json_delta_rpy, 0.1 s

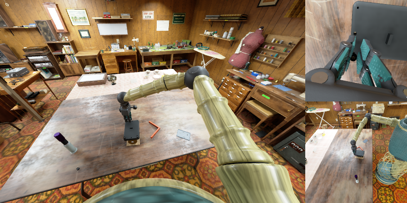R 720 167 909, 0 0 -100, -99 14 0, 15. Camera 136 -5 1574, 77 -5 -63, -6 -100 0

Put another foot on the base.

{"arm": {"position": {"x": -0.8, "y": 0.9, "z": -2.4}, "grip": 0.07}}
